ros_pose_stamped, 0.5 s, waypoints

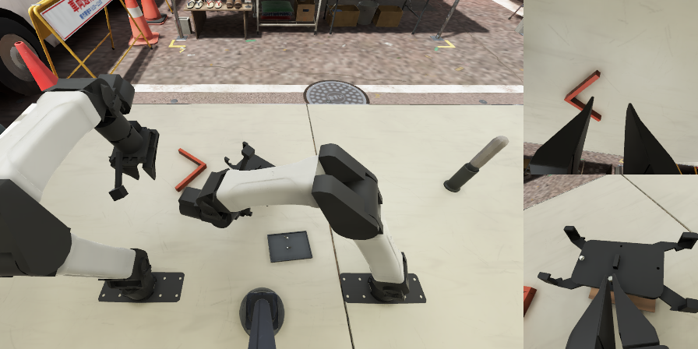R 331 33 126, 80 -26 -55, -31 -95 0, 6. L 288 304 159, 25 -1 -97, 0 100 -1, 40. Camera -85 0 639, 62 0 -78, 0 -100 0
right_pose: {position: {x: 0.3306, y: 0.0330, z: 0.1260}, orientation: {x: 0.868, y: -0.138, z: 0.470, w: 0.077}}
right_gripper: {position: 0.0059}
left_pose: {position: {x: 0.2876, y: 0.3039, z: 0.1588}, orientation: {x: -0.001, y: 0.992, z: -0.004, w: 0.127}}
left_gripper: {position: 0.0403}

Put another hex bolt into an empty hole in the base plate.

right_pose: {position: {x: 0.3301, y: 0.0333, z: 0.1224}, orientation: {x: 0.868, y: -0.137, z: 0.471, w: 0.076}}
right_gripper: {position: 0.0000}
left_pose: {position: {x: 0.2876, y: 0.3038, z: 0.1588}, orientation: {x: 0.000, y: 0.992, z: -0.003, w: 0.127}}
